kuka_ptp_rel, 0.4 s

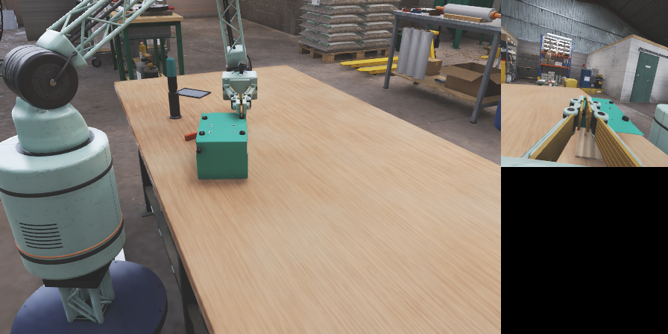R joints 42 55 115 -48 95 -7, 203 -495 153, -100 -9 -3, -9 100 -1, 5. Torso joints 15. Base. Camera -928 -573 538, 89 4 -46, 4 -100 0

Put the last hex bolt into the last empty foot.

PTP_REL {A1 0.01, A2 0.21, A3 -0.10, A4 0.00, A5 0.08, A6 0.09}
GRIP(5.7)
